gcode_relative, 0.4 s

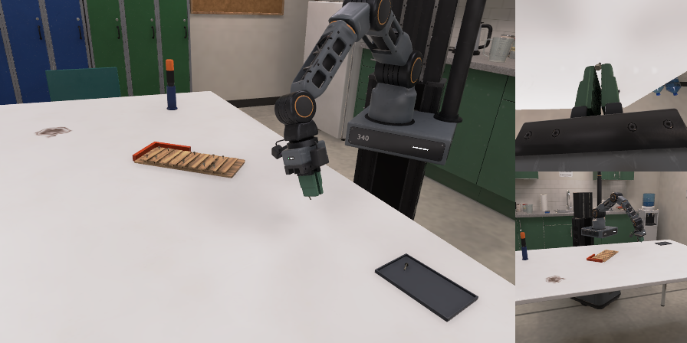R 604 -49 74, 10 35 -93, -97 25 -1, 6. Base. Camera 1357 215 469, -80 -43 -41, -49 87 3

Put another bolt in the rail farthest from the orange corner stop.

G91 G1 X-25.1 Y-77.8 Z0.9 A-10.6 B2.7 C3.1 S0.0
